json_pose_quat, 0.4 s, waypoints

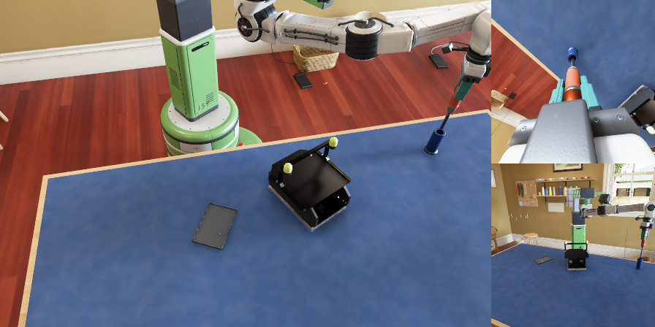R 926 322 1026, 0 0 -100, 48 -88 0, 30. Base. Camera 1205 -844 1819, -49 44 -75, 67 74 0
{"arm": {"position": [0.926, 0.322, 1.026], "rotation": [0.001, -0.969, -0.246, 0.001], "gripper": 0.030}, "base": [0.000, 0.000, 0.000]}

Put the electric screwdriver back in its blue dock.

{"arm": {"position": [0.910, 0.316, 0.982], "gripper": 0.000}}
